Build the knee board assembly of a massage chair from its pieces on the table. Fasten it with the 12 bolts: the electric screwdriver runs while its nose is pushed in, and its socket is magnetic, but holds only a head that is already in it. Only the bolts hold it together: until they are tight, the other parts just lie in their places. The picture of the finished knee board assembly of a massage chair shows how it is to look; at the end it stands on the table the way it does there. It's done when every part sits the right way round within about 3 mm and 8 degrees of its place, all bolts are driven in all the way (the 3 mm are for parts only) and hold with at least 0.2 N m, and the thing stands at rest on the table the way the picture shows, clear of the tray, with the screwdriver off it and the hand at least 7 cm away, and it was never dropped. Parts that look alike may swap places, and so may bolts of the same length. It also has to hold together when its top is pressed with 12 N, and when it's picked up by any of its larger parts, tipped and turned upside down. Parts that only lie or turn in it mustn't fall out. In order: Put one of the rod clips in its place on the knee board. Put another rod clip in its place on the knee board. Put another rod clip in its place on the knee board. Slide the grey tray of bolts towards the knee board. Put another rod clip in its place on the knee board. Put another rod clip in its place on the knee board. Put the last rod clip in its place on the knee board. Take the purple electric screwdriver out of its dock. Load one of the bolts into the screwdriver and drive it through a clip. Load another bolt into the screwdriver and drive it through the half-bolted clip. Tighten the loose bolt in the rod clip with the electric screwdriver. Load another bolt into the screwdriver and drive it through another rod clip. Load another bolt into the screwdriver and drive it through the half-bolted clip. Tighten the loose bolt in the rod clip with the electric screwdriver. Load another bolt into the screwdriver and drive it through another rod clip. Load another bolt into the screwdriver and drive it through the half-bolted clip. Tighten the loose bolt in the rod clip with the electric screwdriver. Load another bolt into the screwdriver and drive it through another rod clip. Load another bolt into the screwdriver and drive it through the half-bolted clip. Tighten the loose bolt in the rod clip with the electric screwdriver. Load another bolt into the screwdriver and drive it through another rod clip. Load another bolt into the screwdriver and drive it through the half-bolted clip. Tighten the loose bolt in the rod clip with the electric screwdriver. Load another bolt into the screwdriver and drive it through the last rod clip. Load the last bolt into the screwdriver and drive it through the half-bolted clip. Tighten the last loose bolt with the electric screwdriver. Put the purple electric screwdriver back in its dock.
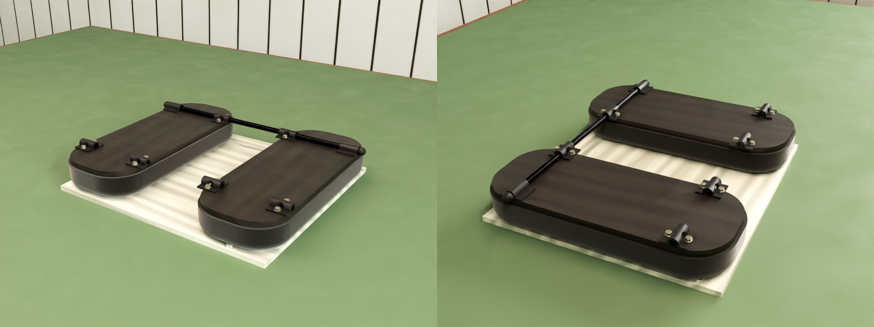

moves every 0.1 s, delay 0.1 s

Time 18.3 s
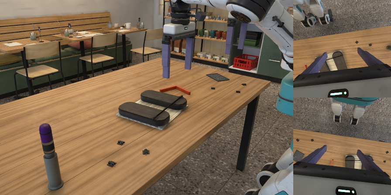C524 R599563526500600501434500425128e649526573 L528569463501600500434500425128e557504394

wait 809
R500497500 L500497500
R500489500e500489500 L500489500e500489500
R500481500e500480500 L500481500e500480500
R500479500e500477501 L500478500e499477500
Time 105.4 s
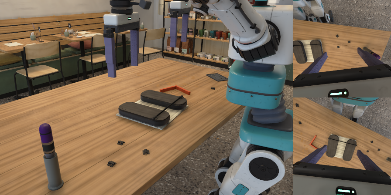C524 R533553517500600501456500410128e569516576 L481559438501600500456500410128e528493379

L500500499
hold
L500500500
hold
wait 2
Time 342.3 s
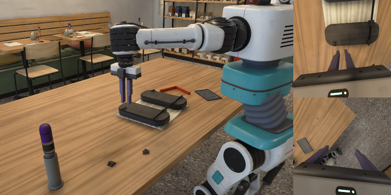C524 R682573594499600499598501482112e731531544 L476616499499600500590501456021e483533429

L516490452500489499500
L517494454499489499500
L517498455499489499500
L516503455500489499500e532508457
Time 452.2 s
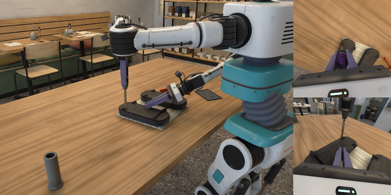C524 R498628515411544493492500600006e619581560 L473597511499600500506500600032e482534436

hold
L499501500
L499501500
hold
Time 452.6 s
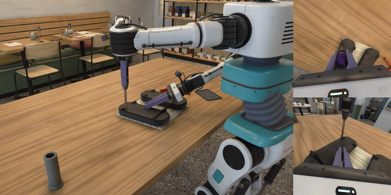C524 R498628515411544493492500600006e619581560 L474597511499600500506500600032e482535436

hold
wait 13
L499501499
L498501498
L498501497
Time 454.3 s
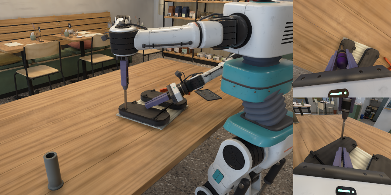C524 R498628515411544493492500600006e619581560 L473597510499600501506499600032e482535436

L498501500
L498501502
L499501503
L499501503
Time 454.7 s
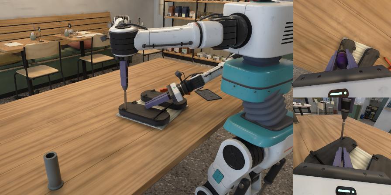C524 R498628515411544493492500600006e619581560 L473598510500600500506500600032e482535436

L500501502
L501501500
L502501499
L502501499
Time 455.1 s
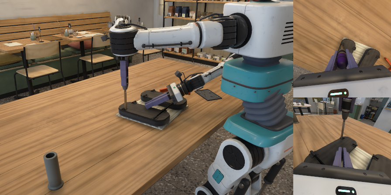C524 R498628515411544493492500600006e619581560 L474598510499600500506500600032e482535436

L500501499
L498501499
L497501498
hold
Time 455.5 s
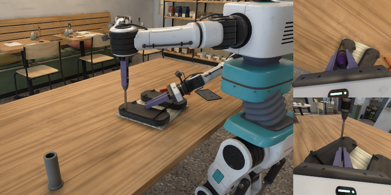C524 R498628515411544493492500600006e619581560 L473598510499600501506499600032e482535435

L499501500
L500501501
hold
hold
